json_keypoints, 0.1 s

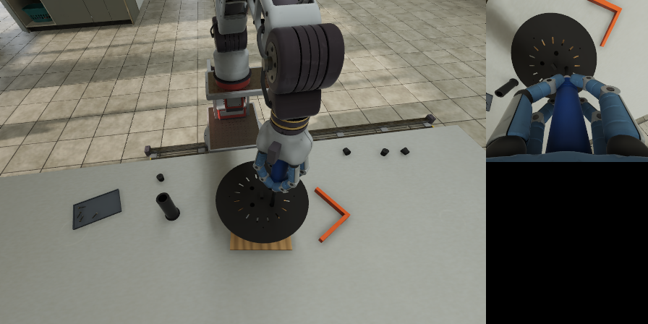R 982 39 282, 2 -3 -100, 64 77 -1, 7, tips 19 -11 145, 18 12 145, -18 6 145, -18 -5 146. Base. Camera 1235 -56 672, -62 6 -78, 13 99 -3
{"arm": {"points": [979.2, 42.4, 402.3, 973.3, 28.6, 282.4, 990.7, 49.4, 282.2], "thumb": [18.6, -10.8, 145.3], "index": [18.4, 12.4, 145.3], "middle": [-18.4, 5.7, 145.1], "ring": [-18.4, -5.2, 145.7]}, "base": [0.0, 0.0, 0.000]}

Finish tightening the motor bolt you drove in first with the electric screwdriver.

{"arm": {"points": [971.9, 43.1, 426.3, 969.0, 32.6, 306.4, 981.8, 47.9, 306.4], "thumb": [16.6, 5.9, 137.1], "index": [25.4, -13.5, 131.1], "middle": [-11.4, -13.3, 134.1], "ring": [-11.4, 16.6, 132.9]}}
